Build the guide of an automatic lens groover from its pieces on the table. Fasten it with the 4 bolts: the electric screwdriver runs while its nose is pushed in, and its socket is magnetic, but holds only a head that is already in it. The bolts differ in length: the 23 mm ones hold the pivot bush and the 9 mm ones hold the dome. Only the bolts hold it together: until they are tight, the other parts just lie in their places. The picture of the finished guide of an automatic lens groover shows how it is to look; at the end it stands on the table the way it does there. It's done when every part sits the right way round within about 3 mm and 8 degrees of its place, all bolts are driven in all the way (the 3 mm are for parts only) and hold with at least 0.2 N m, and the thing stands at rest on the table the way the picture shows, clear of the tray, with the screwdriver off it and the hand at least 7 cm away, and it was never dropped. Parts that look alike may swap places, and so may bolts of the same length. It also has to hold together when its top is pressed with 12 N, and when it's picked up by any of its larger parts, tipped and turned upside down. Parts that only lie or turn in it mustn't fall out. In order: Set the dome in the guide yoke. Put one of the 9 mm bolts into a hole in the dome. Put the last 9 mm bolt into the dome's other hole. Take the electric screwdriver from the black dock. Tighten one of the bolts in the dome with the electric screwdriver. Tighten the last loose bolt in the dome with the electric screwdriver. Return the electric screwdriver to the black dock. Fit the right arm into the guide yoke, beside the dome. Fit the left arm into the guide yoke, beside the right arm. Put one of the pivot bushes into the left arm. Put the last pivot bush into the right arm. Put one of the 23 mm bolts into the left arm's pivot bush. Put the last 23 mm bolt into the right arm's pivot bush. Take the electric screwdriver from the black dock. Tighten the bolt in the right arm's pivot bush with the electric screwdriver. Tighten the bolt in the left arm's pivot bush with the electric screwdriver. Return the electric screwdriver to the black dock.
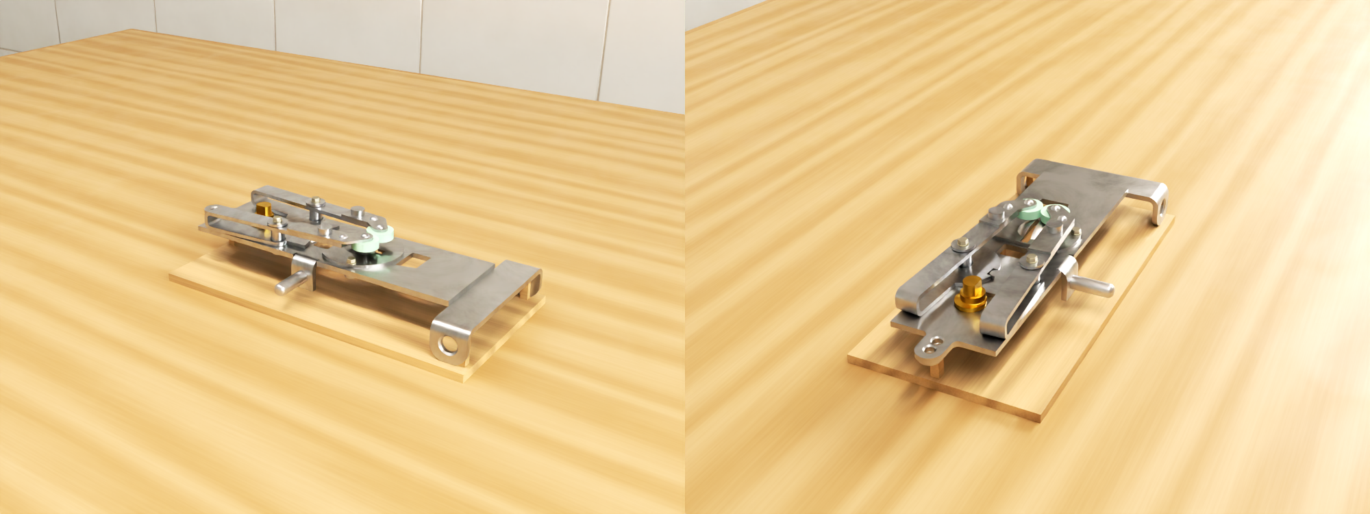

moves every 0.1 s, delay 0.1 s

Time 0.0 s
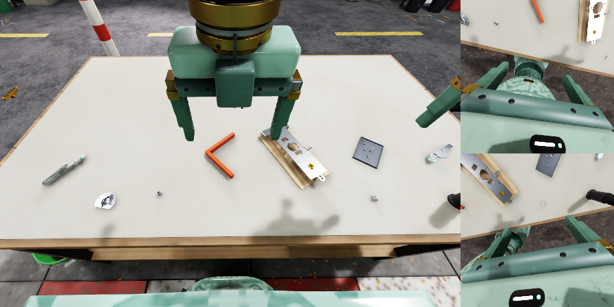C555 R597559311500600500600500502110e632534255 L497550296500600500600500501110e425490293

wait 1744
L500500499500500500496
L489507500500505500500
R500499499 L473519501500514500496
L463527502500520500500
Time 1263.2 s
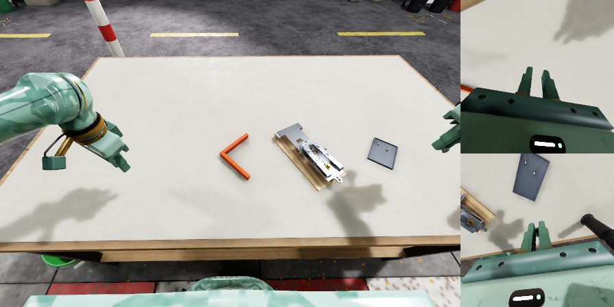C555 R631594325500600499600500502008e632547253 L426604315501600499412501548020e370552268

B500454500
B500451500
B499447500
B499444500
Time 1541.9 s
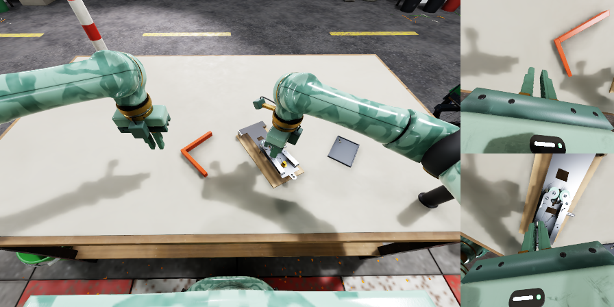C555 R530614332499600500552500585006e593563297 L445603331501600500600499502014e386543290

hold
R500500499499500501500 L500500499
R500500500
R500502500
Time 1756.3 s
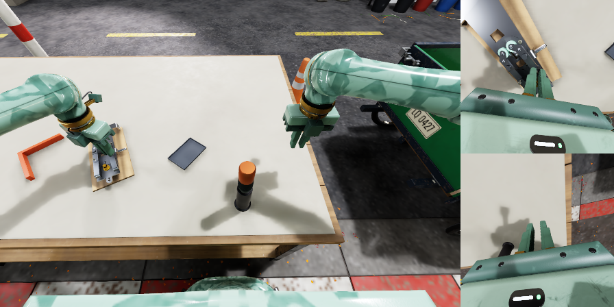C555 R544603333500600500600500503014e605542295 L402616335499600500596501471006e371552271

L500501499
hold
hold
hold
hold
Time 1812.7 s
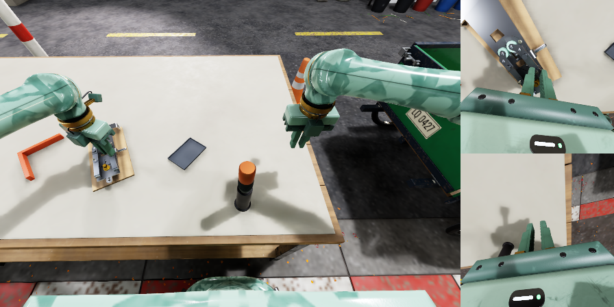C555 R544603333500600500600500503014e605542295 L403616335499600500596501471012e371554270

L494494504501488500500
L489492507501478500523
L485495509500468500500
L484499510500462500523
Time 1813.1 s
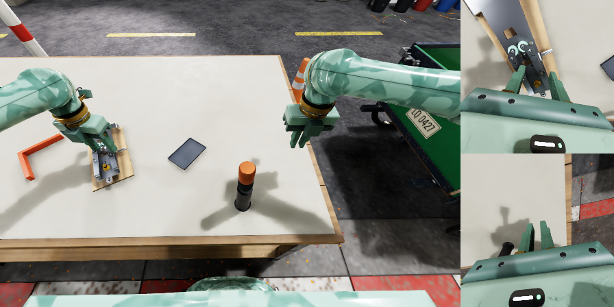C555 R544603333500600500600500503014e605542295 L398614338499600500600501501048e371553271

L484502510501460500500
L485504509501466500500
L490507507501481500500
L495509504500493500500
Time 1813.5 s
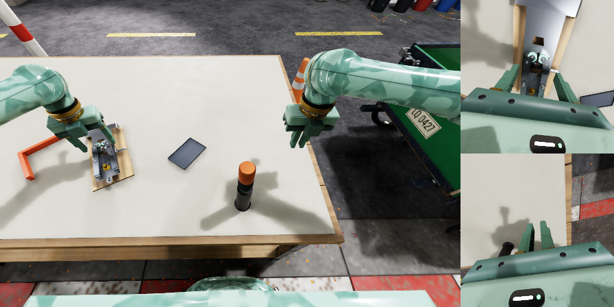C555 R544603333500600500600500503014e605542295 L392615342499600500589501545071e372552272

L498511502
L499511501501500500504
L500507500
L500502499500500500497
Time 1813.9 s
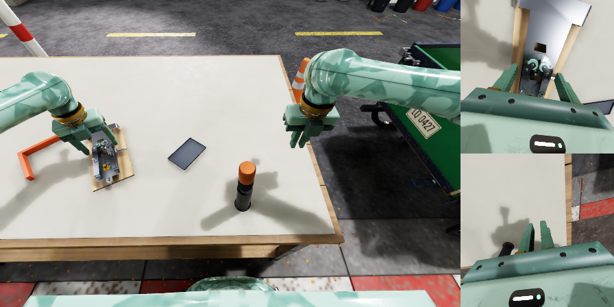C555 R544603333500600500600500503014e605542295 L392620343499600501588500548075e373555273

hold
hold
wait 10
L500500499500500500481
hold
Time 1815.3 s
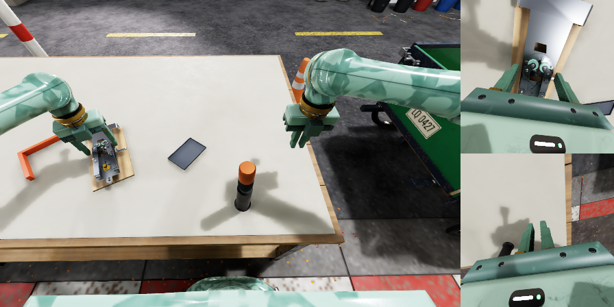C555 R544603333500600500600500503014e605542295 L392620343499600500588501548072e373555273

hold
hold
hold
hold
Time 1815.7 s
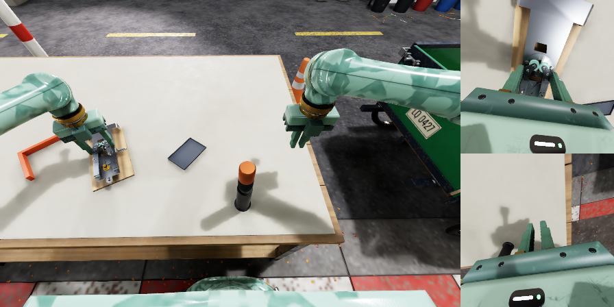C555 R544603333500600500600500503014e605542295 L392620342499600500588501548054e373555273

hold
hold
hold
hold
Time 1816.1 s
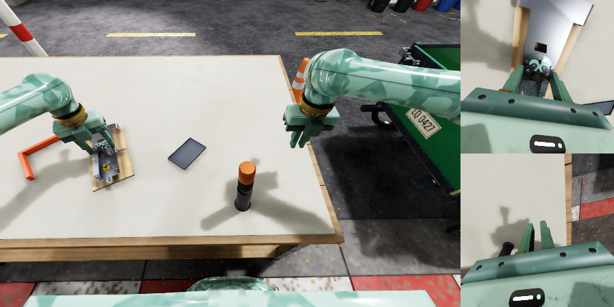C555 R544603333500600500600500503014e605542295 L392620342499600500588501548054e373555273

hold
hold
hold
L500499500500500500510
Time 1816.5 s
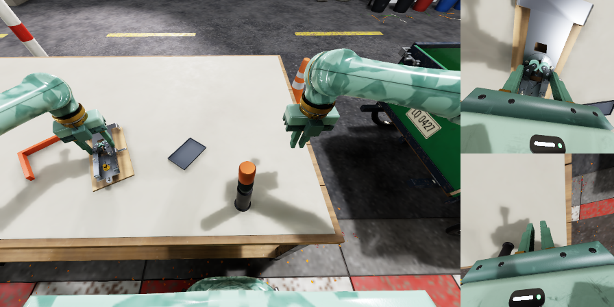C555 R544603333500600500600500503014e605542295 L392620342499600500588501548054e373555273

hold
hold
hold
hold
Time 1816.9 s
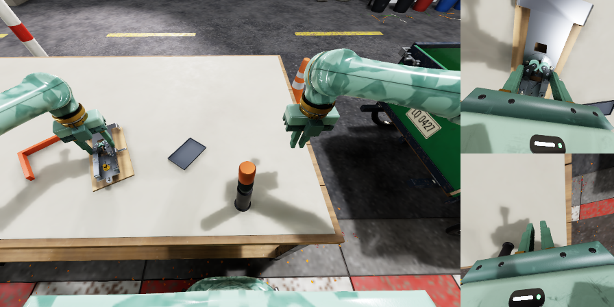C555 R544603333500600500600500503014e605542295 L392620343499600500588501548054e373555273

hold
hold
hold
hold
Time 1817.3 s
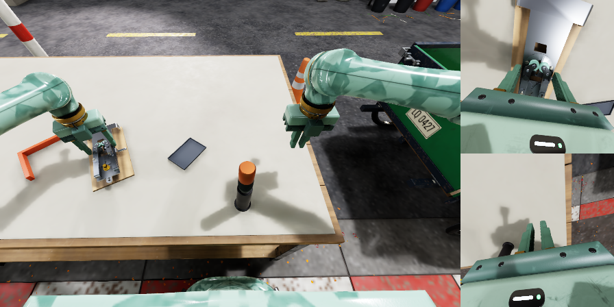C555 R544603333500600500600500503014e605542295 L392620343499600500588501548064e374555273

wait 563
L501491499
L502480498
L511475494500505500500
L523476489500511500500
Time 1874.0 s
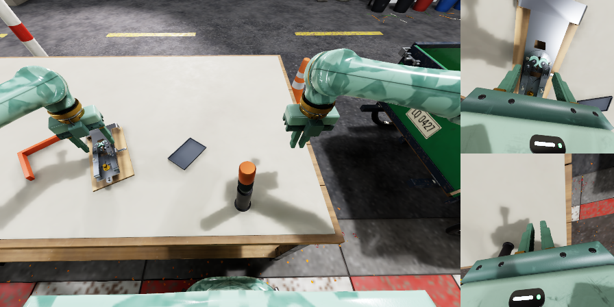C555 R544603333500600500600500503014e605542295 L392615342499600500588501547064e373553273

L533480486500516500500
L540483485500518500500
L543484485499519500500
L544484485499520500500
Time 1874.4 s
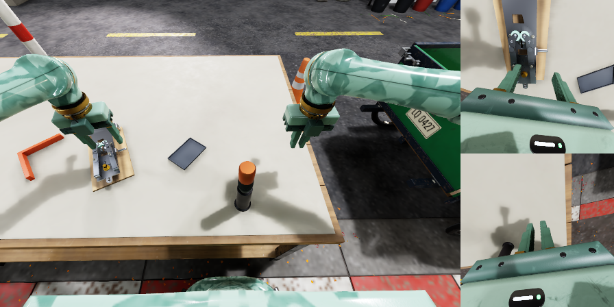C555 R544603333500600500600500503014e605542295 L407606336499600501597501525064e372550272

L544485485499520500500
L545485484499520499500
L545485483500520499500
L544485483500519500500
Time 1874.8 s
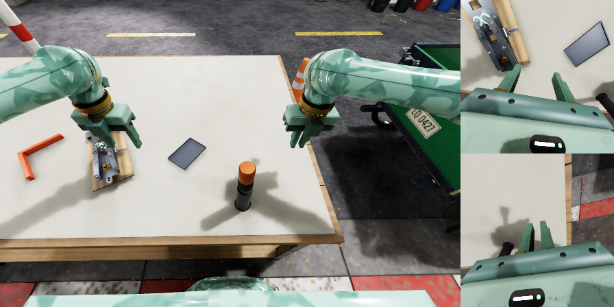C555 R544603333500600500600500503014e605542295 L426600330499600501600501496064e375549277

L545485482499519500500
L545485483499519500500
L543485484499519499500
L544484484499520499503
